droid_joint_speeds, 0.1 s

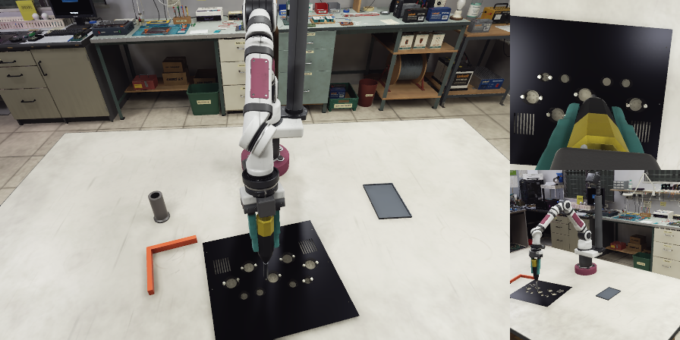R joints 3 32 95 -10 51 -31, 465 -17 146, 17 4 -98, 21 -98 0, 33. Camera 883 -28 675, -78 -1 -62, 2 100 -3

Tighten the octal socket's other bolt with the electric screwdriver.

[0.01, 0.03, 0.01, 0.02, -0.05, 0.00, 1.00]
